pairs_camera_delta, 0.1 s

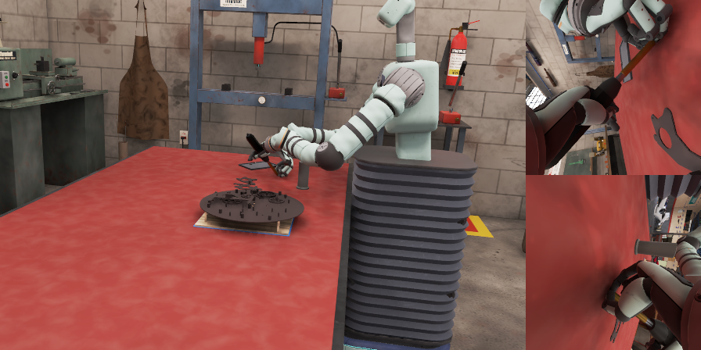R 54 4 2007, -66 75 -3, 43 35 -83, 0, tips 16 33 90, 17 44 90, 6 37 55. L -44 -57 1941, -76 58 28, 0 43 -90, 0, tips 15 -58 96, 18 -62 106, 4 -32 101. Base. Camera 501, 5 -97 -25

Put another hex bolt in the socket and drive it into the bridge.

R: position x=-1 y=+2 z=+1 rotation rx=+0.1 ry=+0.0 rz=-0.1 thumb thumb_x=+0 thumb_y=-2 thumb_z=+0 index index_x=+0 index_y=+1 index_z=+0 middle middle_x=+0 middle_y=+0 middle_z=+0 | L: position x=+0 y=+0 z=+0 rotation rx=-0.2 ry=-0.2 rz=+0.3 thumb thumb_x=+4 thumb_y=-20 thumb_z=-16 index index_x=-1 index_y=+8 index_z=-2 middle middle_x=+0 middle_y=+4 middle_z=-3 | base forward=+0 left=+0 turn_left=+0.0
